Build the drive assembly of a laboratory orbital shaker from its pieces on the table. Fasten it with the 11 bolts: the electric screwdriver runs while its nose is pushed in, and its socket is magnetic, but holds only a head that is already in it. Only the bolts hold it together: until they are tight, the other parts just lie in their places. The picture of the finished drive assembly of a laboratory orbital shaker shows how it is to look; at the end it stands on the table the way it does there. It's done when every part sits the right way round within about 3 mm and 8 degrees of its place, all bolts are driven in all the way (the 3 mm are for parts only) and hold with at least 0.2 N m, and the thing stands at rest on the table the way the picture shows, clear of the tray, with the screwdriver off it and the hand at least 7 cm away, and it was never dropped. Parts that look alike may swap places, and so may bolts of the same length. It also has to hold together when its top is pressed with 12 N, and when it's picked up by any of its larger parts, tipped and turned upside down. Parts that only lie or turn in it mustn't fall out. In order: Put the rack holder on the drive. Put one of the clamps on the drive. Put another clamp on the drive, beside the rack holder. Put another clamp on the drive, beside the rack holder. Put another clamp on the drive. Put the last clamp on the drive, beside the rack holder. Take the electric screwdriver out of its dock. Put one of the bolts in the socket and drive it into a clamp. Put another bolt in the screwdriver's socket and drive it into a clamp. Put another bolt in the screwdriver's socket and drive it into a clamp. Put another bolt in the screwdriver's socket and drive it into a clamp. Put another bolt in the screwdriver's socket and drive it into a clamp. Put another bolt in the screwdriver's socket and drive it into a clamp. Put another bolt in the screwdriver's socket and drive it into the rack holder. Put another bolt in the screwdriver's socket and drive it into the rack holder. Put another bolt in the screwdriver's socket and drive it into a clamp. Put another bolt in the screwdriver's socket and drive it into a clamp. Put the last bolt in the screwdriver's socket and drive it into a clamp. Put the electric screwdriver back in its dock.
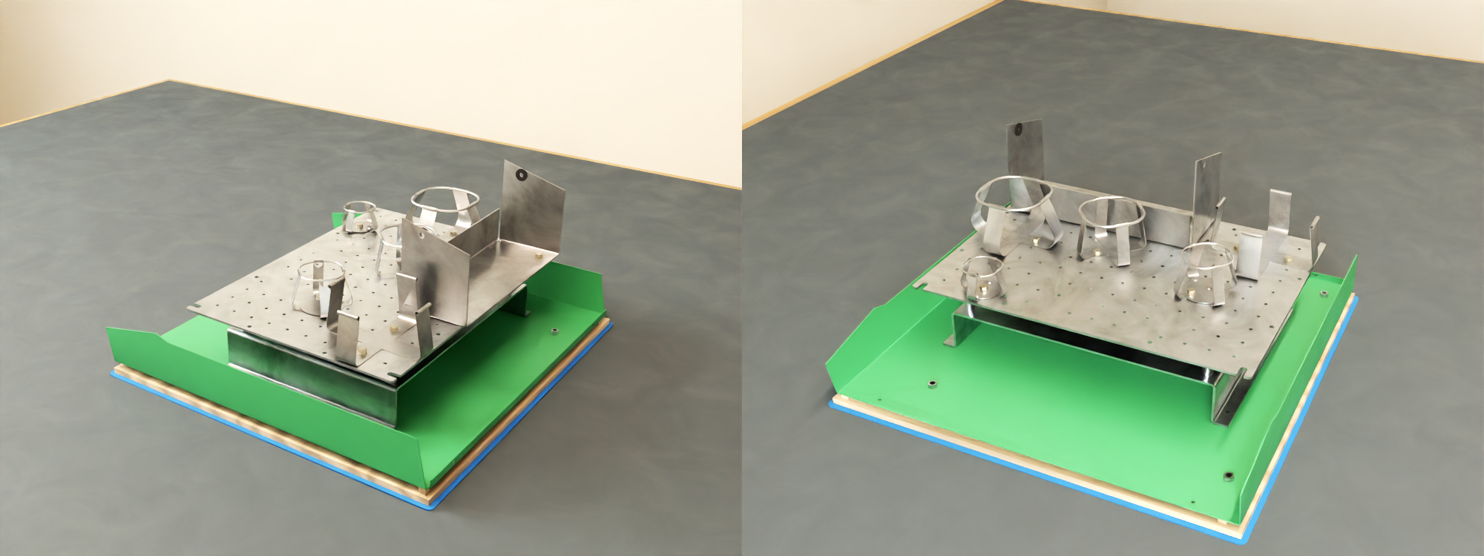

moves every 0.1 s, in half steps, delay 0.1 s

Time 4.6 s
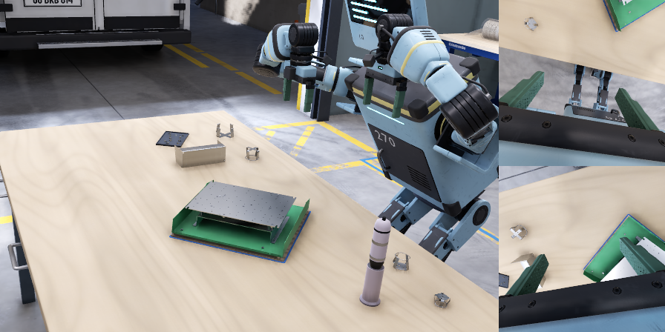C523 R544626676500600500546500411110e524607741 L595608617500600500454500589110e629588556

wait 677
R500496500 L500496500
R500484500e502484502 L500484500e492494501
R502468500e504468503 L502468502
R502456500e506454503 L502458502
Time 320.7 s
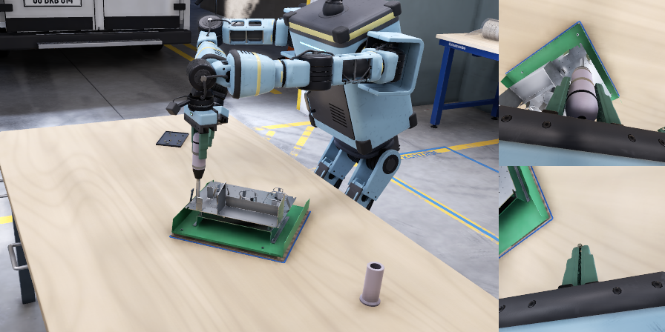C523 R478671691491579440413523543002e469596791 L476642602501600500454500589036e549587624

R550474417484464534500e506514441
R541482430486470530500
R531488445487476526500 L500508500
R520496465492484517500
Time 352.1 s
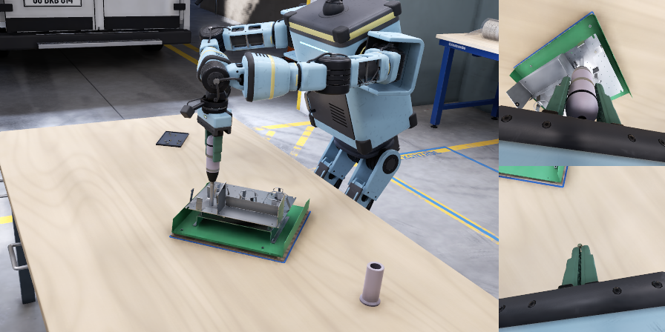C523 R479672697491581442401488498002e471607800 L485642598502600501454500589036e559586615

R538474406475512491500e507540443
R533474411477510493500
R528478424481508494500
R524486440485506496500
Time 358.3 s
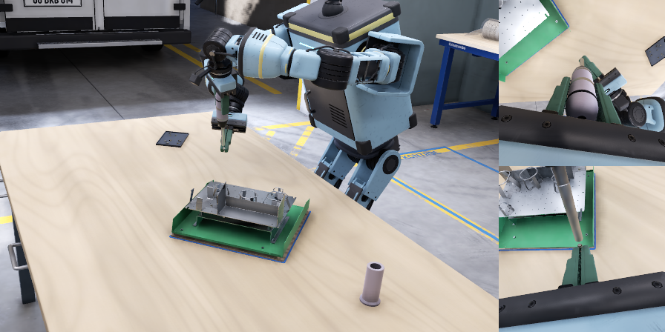C523 R490665669490565425401498512002e474619784 L488626654506593537456470584036e559583615

R500498500 L500506502
L500504502
L500504502
L502502502
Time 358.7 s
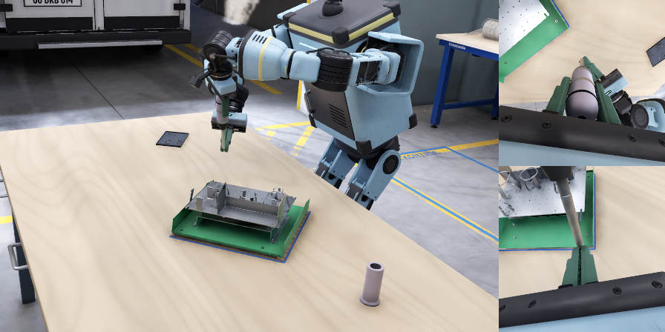C523 R490664669490565425401498512002e474619784 L488628655506593537456470584036e559583615

L502502502
L500502502
hold
hold
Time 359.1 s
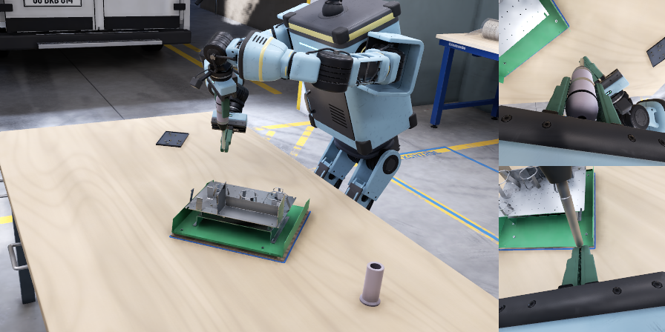C523 R490665669490566425401498512002e474619784 L488628655506593537456470584036e559584615

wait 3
L500502502
L500506502
L501508504
L501510506
L501510506
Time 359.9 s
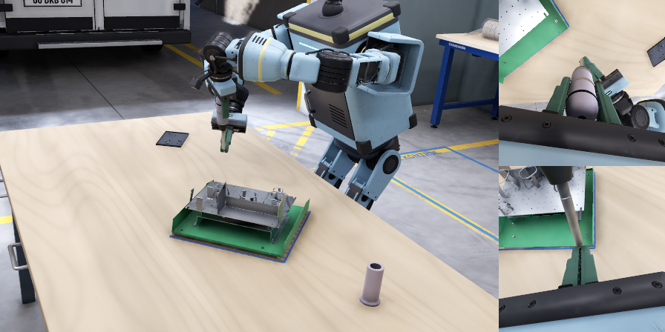C523 R490665670490566426401498512002e474619784 L488629655506593537456470584036e559584615

L501508506
L501508506
hold
L501504504
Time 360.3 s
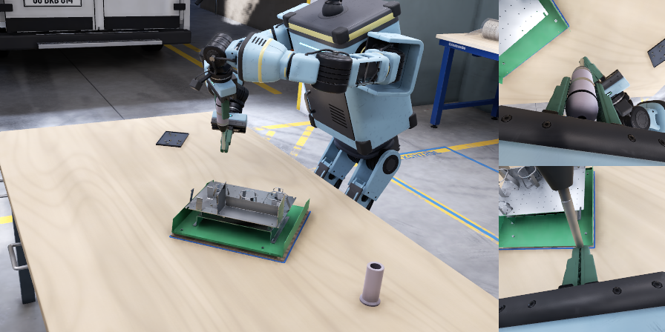C523 R490665670489566426401498512002e474619784 L488630655506593536455470584036e559584615

L500500502
L500498500
L500494500502502500500
L498494502
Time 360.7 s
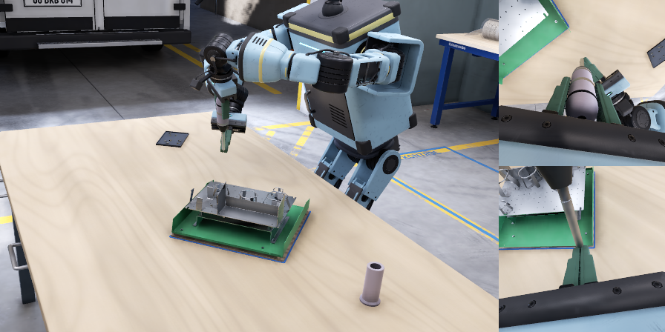C523 R490665670490566426401498512000e474619784 L488629655506593536456470584036e559584615

hold
hold
R502502498 L501498504
hold
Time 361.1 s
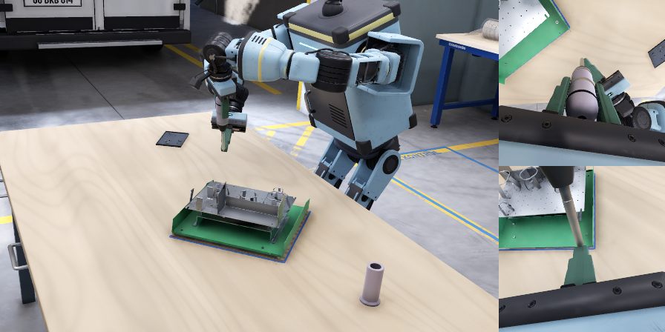C523 R490664669490566425401498512000e474619784 L488629655506593535456471585036e559584615

hold
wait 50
R500500500498500500514
R500500500498500500512
R500502500500500500500
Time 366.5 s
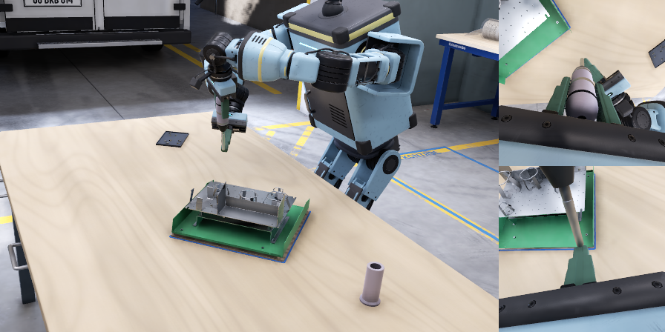C523 R490664669490565425401498512009e475619784 L488629655506593536456470585036e559584615

hold
hold
hold
R500500502 L500494498
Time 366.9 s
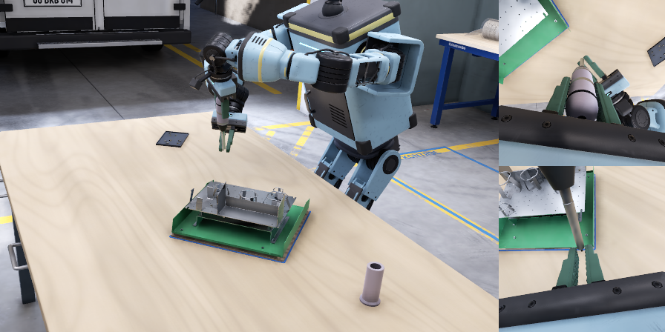C523 R490664669489565425401498512012e475619784 L488629655507593537456470585036e559584615

R501496508 L499488496
R500490516500500500497 L499482492
R500484528502498502500 L502480486498500500500
R493486537504496503500 L509482475496500501500
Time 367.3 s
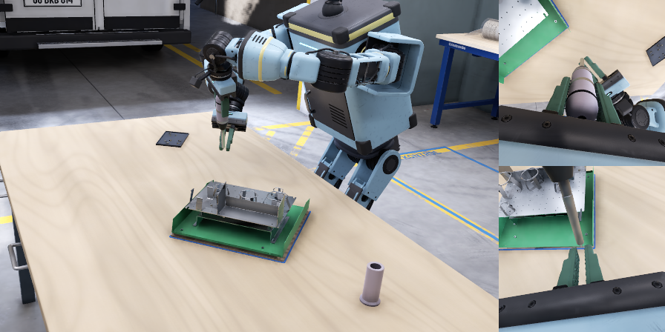C523 R490663672489565425401498512008e474618787 L488627654506593537456469584036e559583615

R486498544509494505500e490468534 L517490459492498501500e522486485
R475512552515490508500 L527500444490498501500
R462518566520486512500 L535504429486500502500
R452524579524482513500e490446550 L542506418482500500500e549490471
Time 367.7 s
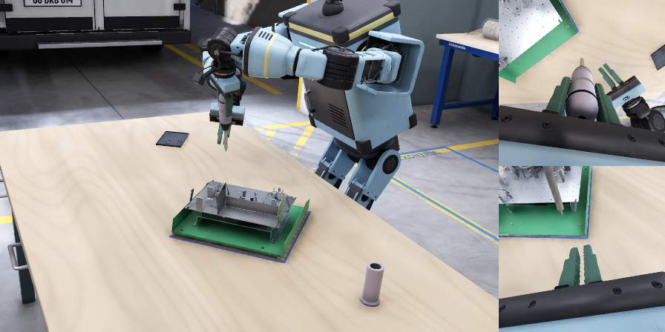C523 R486663682490571430400492505008e472610796 L492626644505595531456475586036e566581611

R445524586526480515500 L546502409480498501500
R441524590528480516500 L550502405480498503500
R444528592530478514500e498452543 L552506404480498503500
R443526590530478512500 L549504411480498501500e556492479
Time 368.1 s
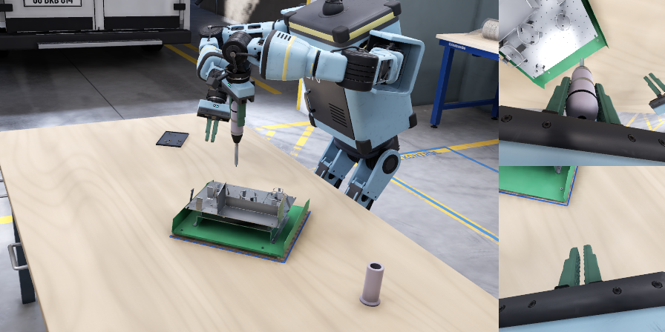C523 R474669701491582444402481488008e471599806 L502627624503599516455487588036e578580604

R441526590530476512500 L542502418482498500500
R443522588528476510500 L531500431484500502500
R442524592529476508500 L525514446488500502500
R438520593529474508500 L517522461492498501500
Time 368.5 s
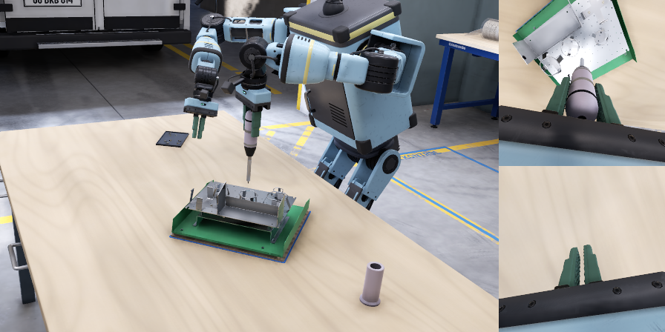C523 R462674721492592461408478467008e472593814 L511628607502600503454498589036e587580601

R440518593529474506500 L509532479
R444520592529474506500e505488520 L503538492
R445522590527472505500 L498530498e500506500
R446524592529472502500 L500518500
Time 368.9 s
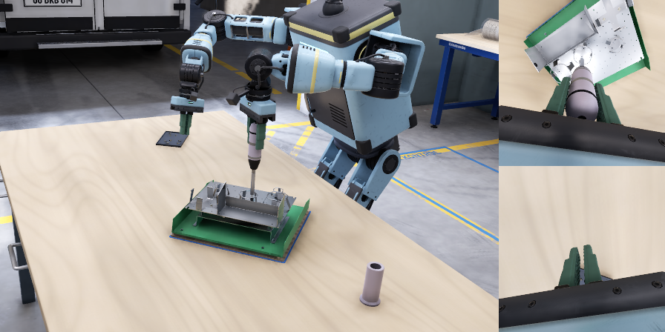C523 R449679741494598480418484446008e473591819 L512636603502600501454500589036e588583600

R445520590527474503500
R452522581524476501500
R458516566520480501500
R470518548516486500500
